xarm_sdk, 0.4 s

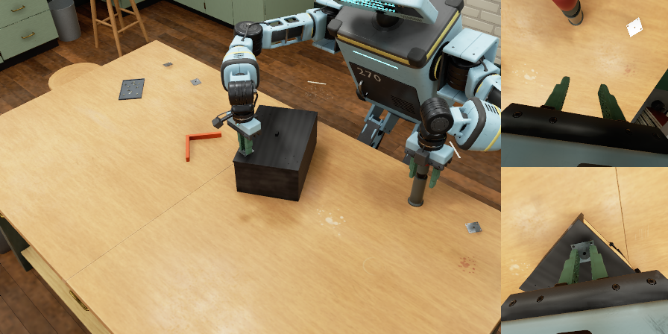R 617 -156 162, 0 0 -100, -10 -100 0, 19. L 436 351 218, 0 0 -100, 0 100 0, 50. Base. Camera 1458 784 1210, -50 -55 -67, -70 71 -6
right.set_servo_cartesian([616.9, -156.1, 161.9, -180.0, 0.1, -5.6])
right.set_gripper_position(146)
left.set_servo_cartesian([436.5, 350.5, 218.1, 180.0, 0.0, -179.8])
left.set_gripper_position(386)
base.move(0.0, 0.0, 0.0)

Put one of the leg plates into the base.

right.set_servo_cartesian([616.6, -156.9, 153.1, -180.0, 0.0, -5.6])
right.set_gripper_position(3)
base.move(0.0, -0.2, 0.0)
